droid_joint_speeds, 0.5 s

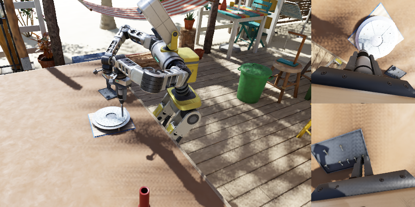R joints 102 60 -125 115 -95 66 38, 380 -272 16, 0 0 -100, 29 -96 0, 7. L joints 114 44 -102 122 -73 85 -66, 349 142 184, 0 0 -100, 62 -79 0, 33. Torso joints 330. Base. Camera 498 1232 873, -25 -79 -55, -96 28 4

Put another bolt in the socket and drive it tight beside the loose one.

[-0.01, -0.01, 0.00, -0.01, 0.00, -0.01, 0.00, 1.00, -0.02, 0.00, -0.01, 0.00, -0.02, -0.01, 0.00, 0.79, 0.000, 0.000, 0.000, 0.000]
